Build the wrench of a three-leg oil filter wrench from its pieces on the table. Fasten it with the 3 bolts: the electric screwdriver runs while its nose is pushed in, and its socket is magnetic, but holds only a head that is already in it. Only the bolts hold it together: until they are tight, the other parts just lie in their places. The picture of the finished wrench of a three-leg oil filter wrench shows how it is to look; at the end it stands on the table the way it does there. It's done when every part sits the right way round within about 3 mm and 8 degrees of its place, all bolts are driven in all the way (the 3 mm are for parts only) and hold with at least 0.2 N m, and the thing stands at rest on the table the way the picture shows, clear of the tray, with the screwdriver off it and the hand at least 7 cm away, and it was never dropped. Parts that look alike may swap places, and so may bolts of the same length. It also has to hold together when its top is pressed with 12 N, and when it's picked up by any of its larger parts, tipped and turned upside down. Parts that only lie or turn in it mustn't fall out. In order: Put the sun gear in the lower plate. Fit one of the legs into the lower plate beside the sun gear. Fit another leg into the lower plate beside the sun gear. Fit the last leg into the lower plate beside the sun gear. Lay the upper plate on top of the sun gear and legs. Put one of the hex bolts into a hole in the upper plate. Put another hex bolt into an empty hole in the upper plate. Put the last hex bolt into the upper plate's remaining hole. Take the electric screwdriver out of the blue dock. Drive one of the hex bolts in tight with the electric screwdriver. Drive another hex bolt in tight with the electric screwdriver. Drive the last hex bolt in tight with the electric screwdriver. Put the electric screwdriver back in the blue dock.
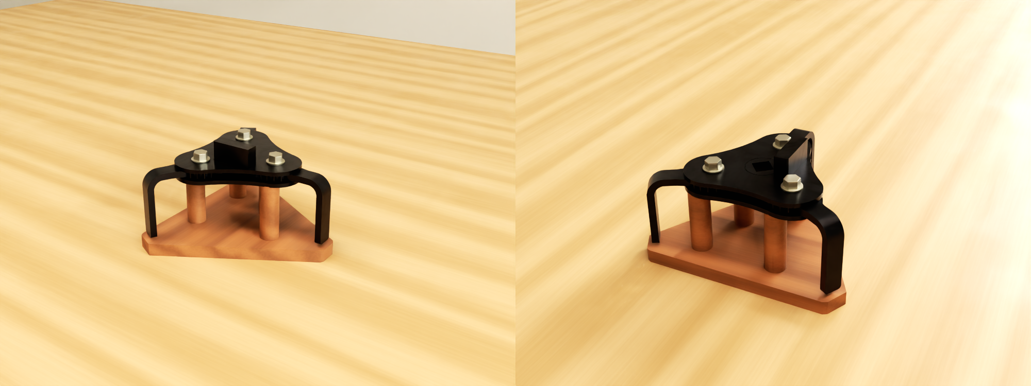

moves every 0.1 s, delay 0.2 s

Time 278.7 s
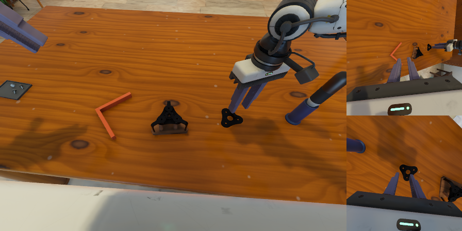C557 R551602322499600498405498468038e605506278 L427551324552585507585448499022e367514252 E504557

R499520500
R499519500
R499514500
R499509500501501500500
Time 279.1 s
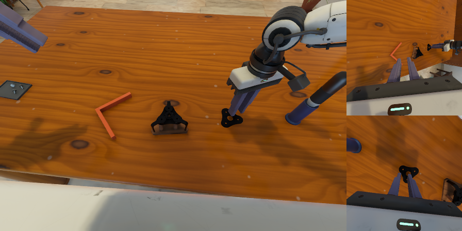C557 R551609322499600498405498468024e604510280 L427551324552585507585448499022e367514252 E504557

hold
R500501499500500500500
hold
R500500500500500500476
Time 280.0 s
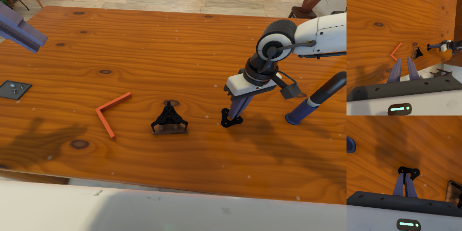C557 R550613321499600499405499469007e604511281 L427551324552585507585448499022e367514252 E504557

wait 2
R500498500
R500493500
R501486500
R501480501
R500478501
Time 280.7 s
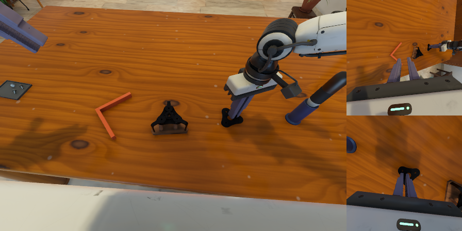C557 R550611321499600499405499469007e605510280 L427551324552585507585448499022e367514252 E504557

R500482500
R499487500
R500494499
R500498500
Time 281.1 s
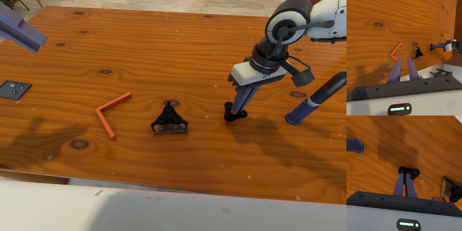C556 R551602322499600499405499468007e605507278 L427551324552585507585448499022e367514252 E504557

R500500500
hold
hold
hold
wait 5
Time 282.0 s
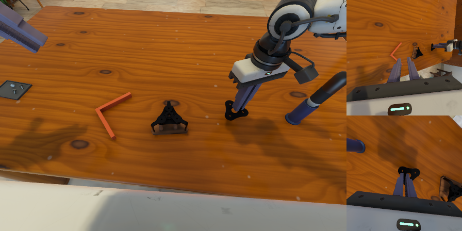C557 R550601322499600499405499469007e605507278 L427551324552585507585448499022e367514252 E504557

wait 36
R500497500
R497488498
R492479494500501500500
R481473488499503500500
R470471482499505501500
R463474478499506501500
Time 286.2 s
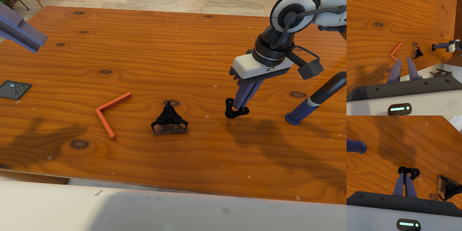C557 R548595320499600499405499470007e604503277 L427551324552585507585448499022e367514252 E504557

R460479476499506501500e477480505
R457485476499507501500
R455489477499507501500
R454494478499507501500
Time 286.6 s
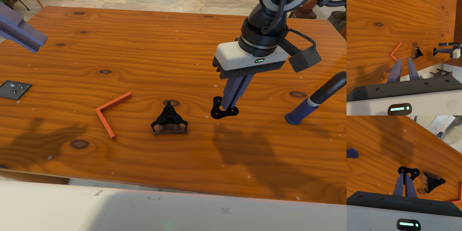C557 R531585310498600498402498479007e595494279 L427552324552585507585448499022e367514252 E504557

R454499481499507502500
R456506484499507502500
R461512489499506501500
R475513497499504501500
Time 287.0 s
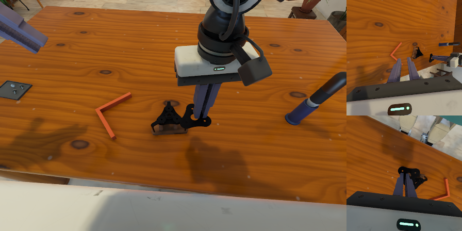C556 R511583301496600497401496490007e579491284 L427552324552585507585448499022e367515252 E504557

R490512503
R497508504
R498505502
R499503502
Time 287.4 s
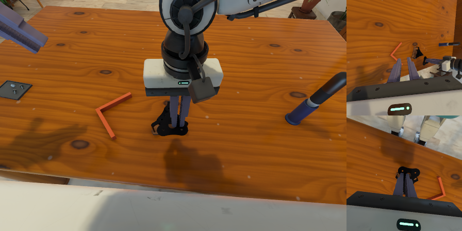C557 R502589299496600496400495495007e572493287 L427552324552585507585448499022e367515252 E504557

R500502502
Re499497498
hold
hold
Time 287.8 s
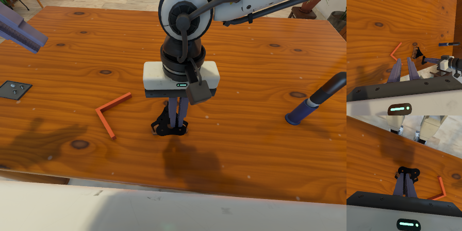C557 R501590300495600497400495495007e571493287 L427552324552585507585448499022e367515252 E504557

hold
hold
R500500500
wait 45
R500502507
R499504515
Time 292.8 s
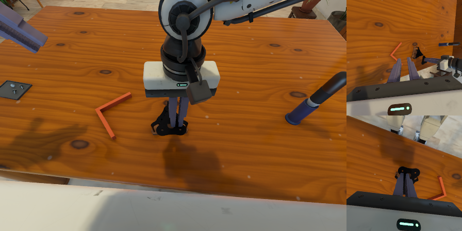C557 R501590300495600497400495495007e571493287 L427551324552585507585448499022e367514252 E504557

R499507520
R498509523
R498510522
R499509519
